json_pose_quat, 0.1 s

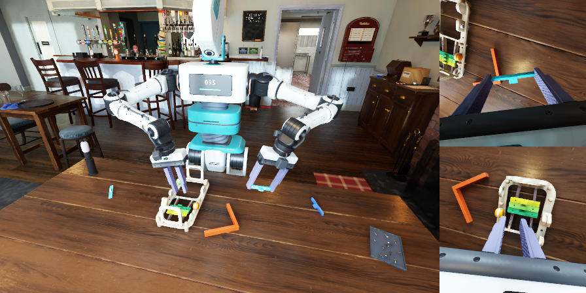R 482 -45 122, 1 23 -97, -1 -97 -23, 31. L 434 266 148, 0 -32 -95, -39 87 -30, 91. Base. Camera 1105 233 644, -88 -17 -45, -19 98 1
{"right": {"position": [0.482, -0.045, 0.122], "rotation": [0.117, -0.993, 0.005, -0.004], "gripper": 0.031}, "left": {"position": [0.434, 0.266, 0.148], "rotation": [0.031, 0.196, -0.967, 0.161], "gripper": 0.091}, "base": [0.000, 0.000, 0.000]}

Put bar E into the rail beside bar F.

{"right": {"position": [0.480, -0.038, 0.145], "rotation": [0.294, -0.955, 0.026, 0.014], "gripper": 0.032}, "left": {"position": [0.436, 0.233, 0.150], "rotation": [-0.002, 0.001, -0.978, 0.209], "gripper": 0.081}}
